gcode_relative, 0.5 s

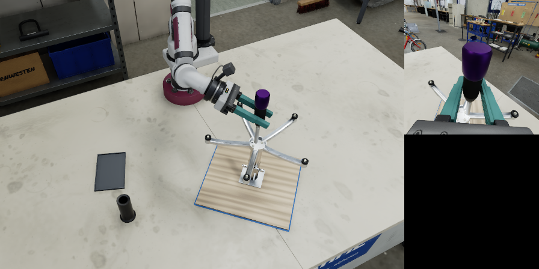R 501 25 301, 66 66 -36, 71 -70 1, 31. Camera 1041 -421 1014, -59 28 -75, 43 90 0

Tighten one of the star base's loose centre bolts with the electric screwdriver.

G91 G1 X-2.0 Y4.0 Z-9.0 A-0.1 B0.0 C0.5 S0.1
